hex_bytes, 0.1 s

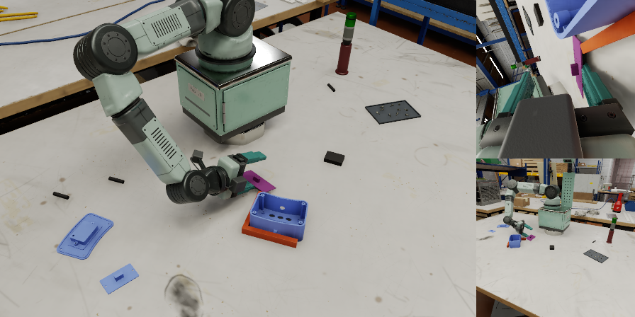R 43 762 847, 69 35 63, -26 94 -23, 75. Camera 816, 0 65 76, 100 0 0

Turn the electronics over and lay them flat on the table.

7FC8027F181B7F97ED252
